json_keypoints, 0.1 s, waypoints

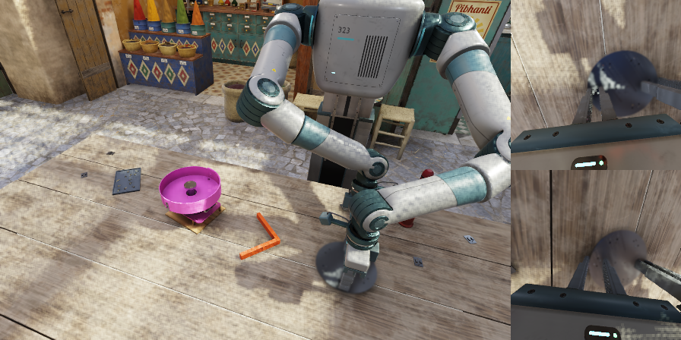R 507 91 19, 27 0 -96, 96 0 27, 32. L 642 91 23, 0 0 -100, -100 0 0, 17. Base. Camera 1129 0 698, -77 -26 -59, -33 94 2
{"right": {"points": [475.1, 91.7, 134.6, 481.8, 91.4, 12.0, 532.4, 91.3, 26.0]}, "left": {"points": [641.6, 91.1, 143.2, 623.9, 91.3, 23.1, 660.4, 91.3, 23.3]}, "base": [0.0, 0.0, 0.000]}

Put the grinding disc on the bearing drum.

{"right": {"points": [483.2, 91.9, 133.4, 491.3, 91.5, 11.0, 540.7, 91.3, 25.0]}, "left": {"points": [642.6, 90.8, 142.5, 628.6, 91.3, 22.5, 656.4, 91.3, 22.5]}, "base": [0.2, -0.3, 0.000]}
